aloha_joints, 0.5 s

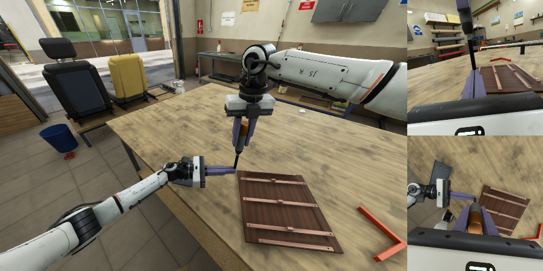R joints 104 10 -95 67 -76 94 42, 533 -40 1021, 0 0 -100, 25 -97 0, 30. L joints 30 24 -47 70 -44 47 -103, 530 -32 863, 24 -97 -2, -97 -24 0, 1. Torso joints 356. Base. Camera 155 17 1337, 77 15 -62, 20 -98 0
[0.527, 0.417, -0.813, 1.230, -0.760, 0.814, -1.804, 0.01, 1.824, 0.178, -1.657, 1.163, -1.334, 1.634, 0.732, 0.24, 0.356, 0.000, 0.000, 0.000]

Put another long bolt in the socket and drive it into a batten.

[0.521, 0.413, -0.810, 1.226, -0.758, 0.815, -1.813, 0.00, 1.820, 0.184, -1.654, 1.165, -1.330, 1.632, 0.730, 0.00, 0.356, 0.000, 0.000, 0.000]
